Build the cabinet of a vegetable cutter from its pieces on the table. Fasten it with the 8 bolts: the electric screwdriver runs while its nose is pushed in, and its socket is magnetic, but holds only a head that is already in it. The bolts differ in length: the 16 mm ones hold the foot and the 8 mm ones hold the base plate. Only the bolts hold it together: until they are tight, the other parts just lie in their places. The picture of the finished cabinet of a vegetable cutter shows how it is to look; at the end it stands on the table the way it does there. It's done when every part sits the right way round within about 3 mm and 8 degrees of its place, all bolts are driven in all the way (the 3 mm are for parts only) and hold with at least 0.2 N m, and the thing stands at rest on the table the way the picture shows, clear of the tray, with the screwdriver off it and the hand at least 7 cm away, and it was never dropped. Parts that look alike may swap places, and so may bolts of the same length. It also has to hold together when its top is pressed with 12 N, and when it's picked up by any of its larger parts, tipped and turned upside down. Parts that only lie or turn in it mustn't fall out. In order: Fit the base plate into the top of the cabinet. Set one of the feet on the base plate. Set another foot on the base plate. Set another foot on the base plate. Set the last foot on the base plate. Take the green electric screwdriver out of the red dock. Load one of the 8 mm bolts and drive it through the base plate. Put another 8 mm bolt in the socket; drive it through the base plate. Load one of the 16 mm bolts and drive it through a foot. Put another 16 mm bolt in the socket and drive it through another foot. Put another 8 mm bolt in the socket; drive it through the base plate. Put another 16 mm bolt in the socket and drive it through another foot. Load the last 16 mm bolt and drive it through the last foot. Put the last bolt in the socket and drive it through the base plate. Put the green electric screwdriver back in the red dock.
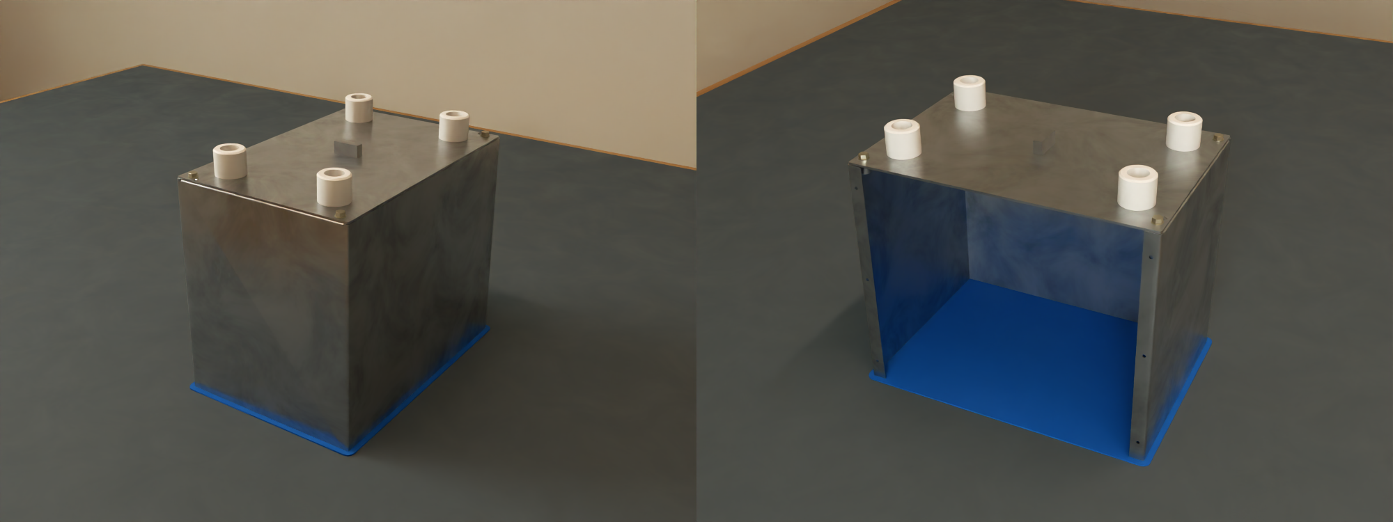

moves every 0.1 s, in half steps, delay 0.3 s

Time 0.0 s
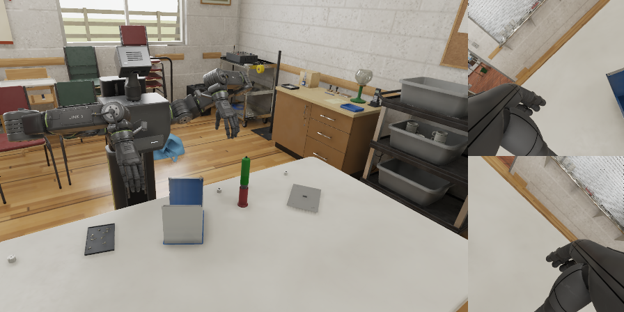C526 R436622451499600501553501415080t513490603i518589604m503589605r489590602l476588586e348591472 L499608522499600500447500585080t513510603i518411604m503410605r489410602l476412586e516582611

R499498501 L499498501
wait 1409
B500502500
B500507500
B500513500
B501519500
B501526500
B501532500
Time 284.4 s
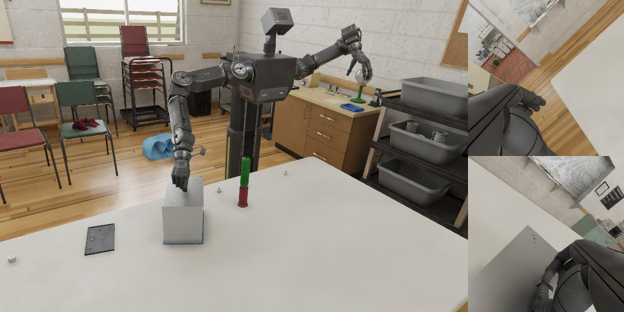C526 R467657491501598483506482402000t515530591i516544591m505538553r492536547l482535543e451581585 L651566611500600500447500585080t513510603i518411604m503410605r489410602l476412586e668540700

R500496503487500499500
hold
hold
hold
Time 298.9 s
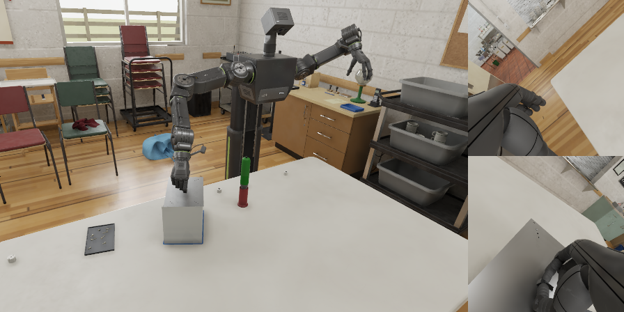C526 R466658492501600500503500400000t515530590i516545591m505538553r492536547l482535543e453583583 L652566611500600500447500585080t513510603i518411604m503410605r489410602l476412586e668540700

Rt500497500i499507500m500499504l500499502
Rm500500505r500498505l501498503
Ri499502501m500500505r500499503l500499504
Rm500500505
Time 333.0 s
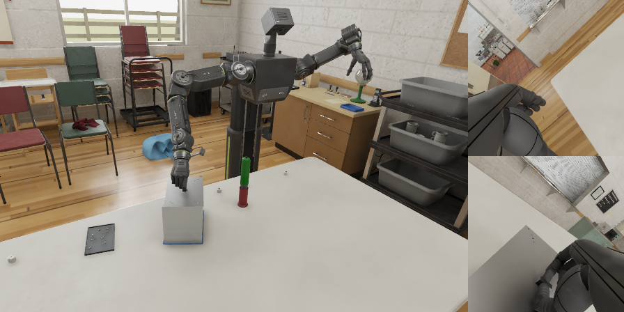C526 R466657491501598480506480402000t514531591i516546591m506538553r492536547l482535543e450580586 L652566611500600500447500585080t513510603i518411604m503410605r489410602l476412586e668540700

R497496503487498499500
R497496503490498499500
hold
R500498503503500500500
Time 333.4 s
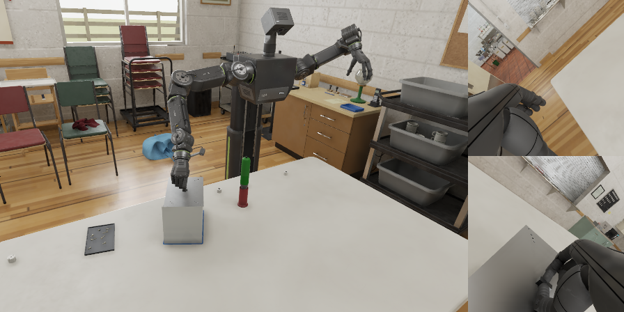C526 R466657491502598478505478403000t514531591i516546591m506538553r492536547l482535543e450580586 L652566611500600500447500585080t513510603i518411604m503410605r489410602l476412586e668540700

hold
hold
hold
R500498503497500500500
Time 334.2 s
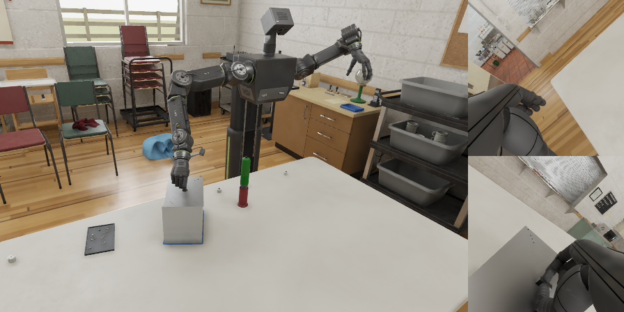C526 R466657491502597477506477403000t514531591i516546592m506538553r492536547l482535543e450580586 L651566611500600500447500585080t513510603i518411604m503410605r489410602l476412586e668540700

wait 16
R499498501500500500500
R499500501503500500500
R499500501506500500500
R499500501508500500500
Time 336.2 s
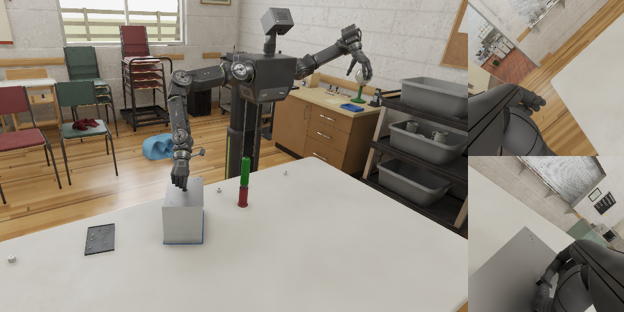C526 R466657491502597477505477403000t514531591i516546592m506538553r492536547l482535543e450580586 L651566611500600500447500585080t513510603i518411604m503410605r489410602l476412586e668540700

hold
R499498501497500500500
R499498501489500500500
R497496503486500500500
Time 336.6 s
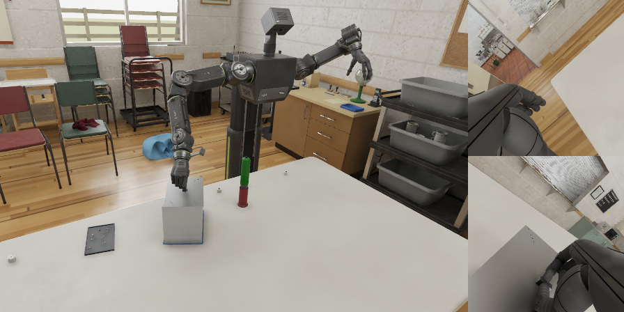C526 R466658491502598480505479402000t514531591i516546591m506538553r492536547l482535543e450580586 L652566611500600500447500585080t513510603i518411604m503410605r489410602l476412586e668540700

R500498503501500499500
hold
hold
hold
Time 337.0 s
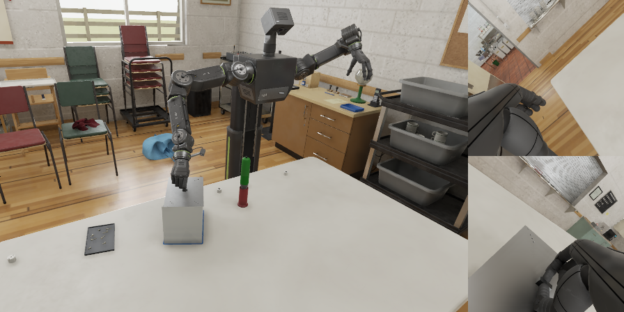C526 R466657491501597478505478403000t514531591i516545591m506538553r492536547l482535543e450580586 L652566611500600500447500585080t513510603i518411604m503410605r489410602l476412586e668540700

hold
hold
hold
hold
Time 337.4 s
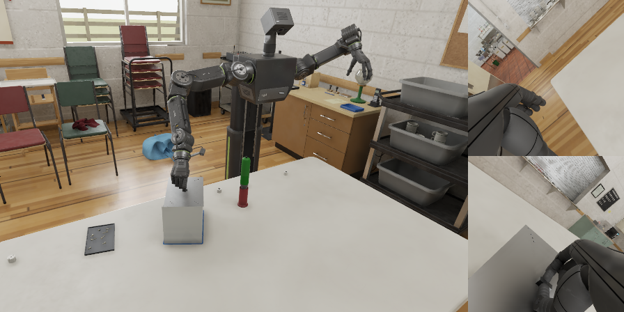C526 R466658491502598480505480402000t514531591i516546591m506538553r492536547l482535543e450580586 L651566611500600500447500585080t513510603i518411604m503410605r489410602l476412586e668540700

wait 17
R499500501501500501500
R497500503504500501500
hold
hold
R497498503494500500500
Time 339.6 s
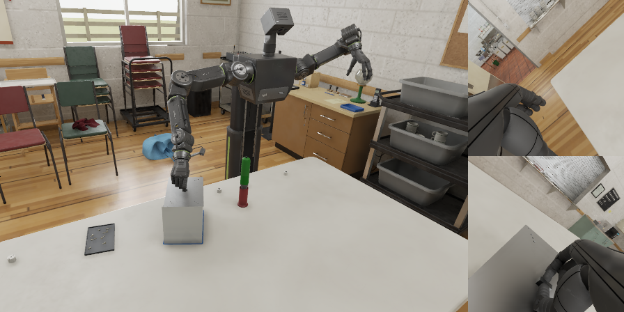C526 R466658491502598480505480402000t514531591i516545591m506538553r492536547l482535543e450580586 L651566611500600500447500585080t513510603i518411604m503410605r489410602l476412586e668540700

R497496503489500500500
R497496503486500500500
R499496504487500499500
hold
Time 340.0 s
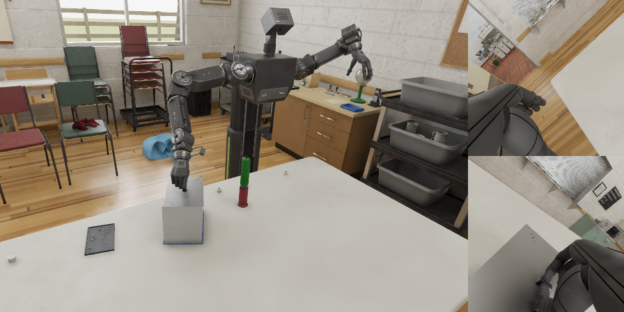C526 R466658491501598481505481402000t514531591i516545591m506538553r492536547l482535543e450581586 L652566611500600500447500585080t513510603i518411604m503410605r489410602l476412586e668540700

hold
hold
R497496503497498500500
R500498503500500500500
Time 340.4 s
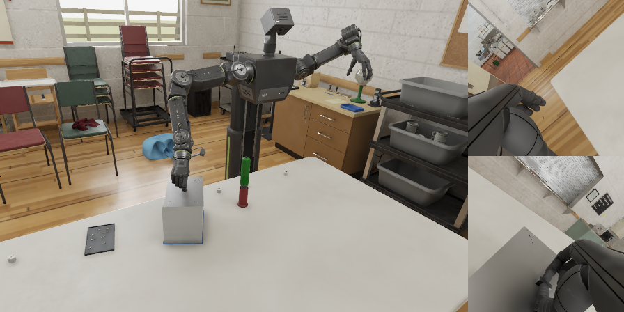C526 R466657491502597475505475403000t514531591i516546591m506538553r492536547l482535543e450580586 L652566611500600500447500585080t513510603i518411604m503410605r489410602l476412586e668540700

hold
hold
hold
hold
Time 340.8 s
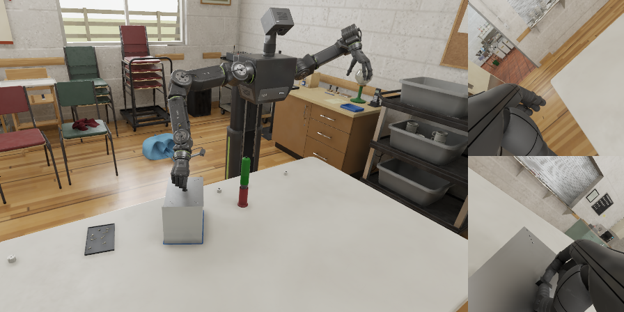C526 R466657491502597475505475403000t514531591i516546592m506538553r492536547l482535543e450580586 L652566611500600500447500585080t513510603i518411604m503410605r489410602l476412586e668540700

hold
hold
hold
hold
hold
Ri504485487
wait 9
Rt502515491
hold
hold
hold
hold
R499498504500500500500
R497498503504500501500
R496498501510502501500
R499498501513500501500
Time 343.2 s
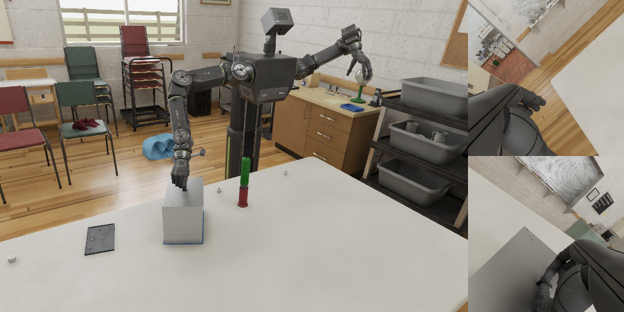C526 R466657491502597476504476403000t514531591i516546591m506538553r492536547l482535543e450580586 L651566611500600500447500585080t513510603i518411604m503410605r489410602l476412586e668540700

R500498503511500500500
R499498504506500500500
R499496504496500499500
R499496504489500500500
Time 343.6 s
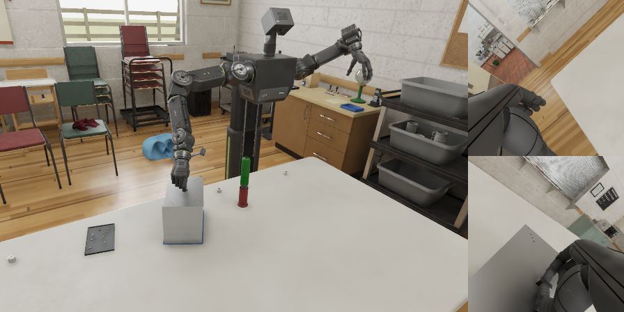C526 R466658491501598481504481402000t514531591i516546591m506538553r492536547l482535543e450580586 L652566611500600500447500585080t513510603i518411604m503410605r489410602l476412586e668540700

R497494506486500500500
R497494506487500499500
R499494504
R500498503503500500500
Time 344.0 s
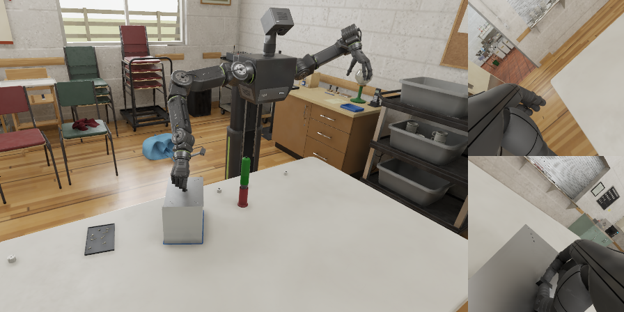C526 R466657491501598480504480402000t514531591i516546591m506538553r492536547l482535543e450580586 L651566611500600500447500585080t513510603i518411604m503410605r489410602l476412586e668540700

hold
hold
hold
hold
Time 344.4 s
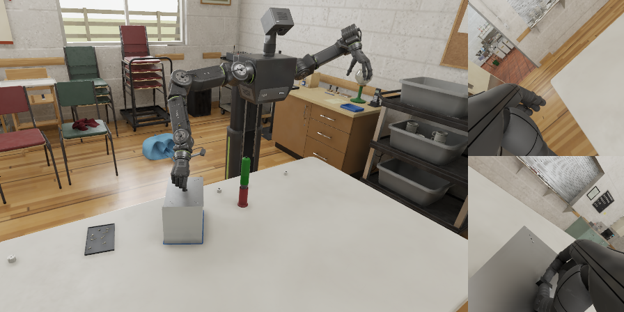C526 R466657491502597477504476403000t514531591i516546591m506538553r492536547l482535543e450580586 L651566611500600500447500585080t513510603i518411604m503410605r489410602l476412586e668540700

hold
hold
hold
hold
hold
hold
hold
hold
hold
hold
Ri504485488
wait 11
R500498503500500500500
R500498503503500500500
R499498504506500500500
hold
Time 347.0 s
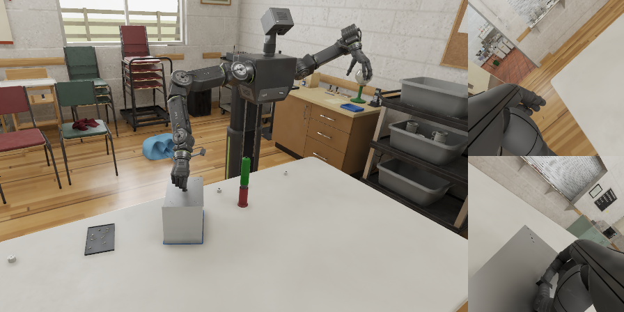C526 R466657491501598479504479402000t514531591i516546591m506538553r492536547l482535543e450580586 L651566611500600500447500585080t513510603i518411604m503410605r489410602l476412586e668540700

R499498504500500500500
R499496504493500499500
R499496504487500499500
R499496504487500499500
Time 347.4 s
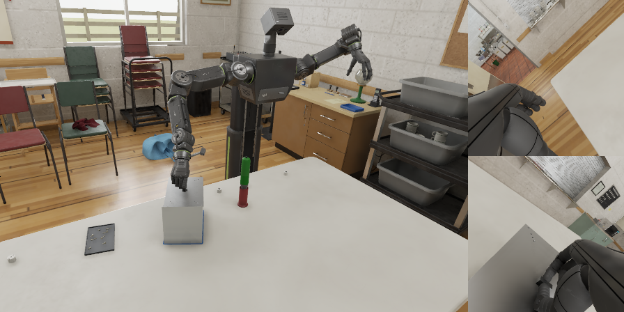C526 R466658491501598481504481402000t514531591i516546591m506538553r492536547l482535543e450580586 L651566611500600500447500585080t513510603i518411604m503410605r489410602l476412586e668540700

R499494504490500499500
R499496504493498499500
hold
hold
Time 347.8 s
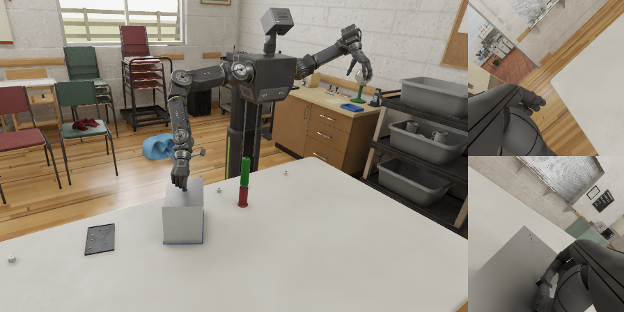C526 R466657491502597476503476403000t514531591i516546591m506538553r492536547l482535543e450580586 L651566611500600500447500585080t513510603i518411604m503410605r489410602l476412586e668540700

hold
R500498503500500500500
hold
hold
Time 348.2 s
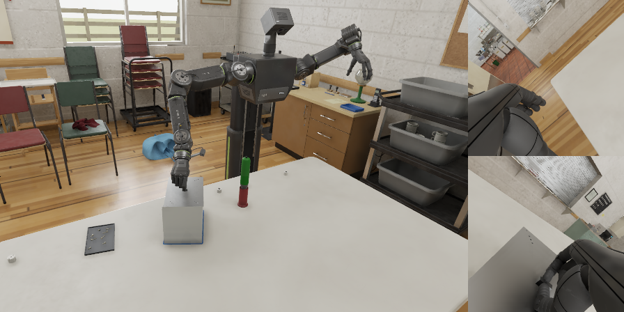C526 R466657491502597474504474403000t514531591i516546592m506538553r492536547l482535543e449580586 L651566611500600500447500585080t513510603i518411604m503410605r489410602l476412586e668540700

hold
hold
hold
hold
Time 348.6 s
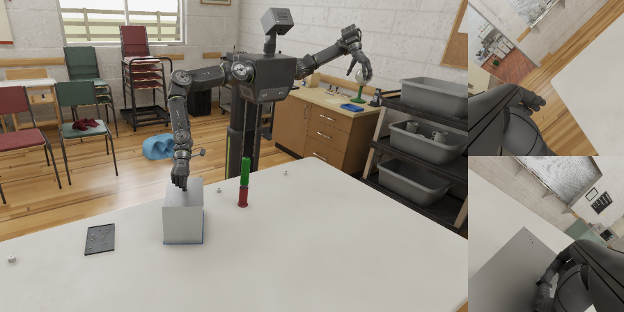C526 R466657491502597475503475403000t514531591i516546592m506538553r492536547l482535543e450580586 L651566611500600500447500585080t513510603i518411604m503410605r489410602l476412586e668540700

hold
hold
hold
hold
hold
Rt503515491
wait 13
R500498503500500500500
R500498503504500501500
R499498501510500501500
R500498503513500501500
hold
R499498504
R499496504496500499500
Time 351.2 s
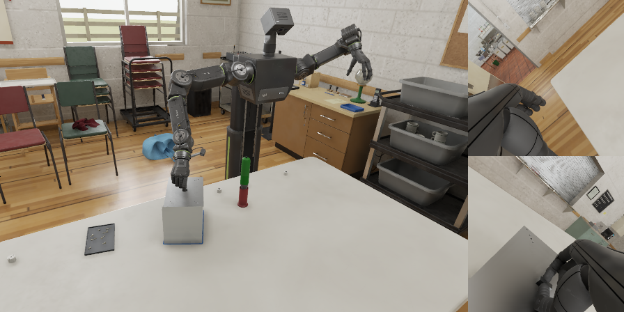C526 R466657491502597477503477403000t514531591i516546591m506538553r492536547l482535543e450580586 L651566611500600500447500585080t513510603i518411604m503410605r489410602l476412586e668540700

R499496504490500499500
R497496506487500499500
R499496504489500500500
R499496504492498500500
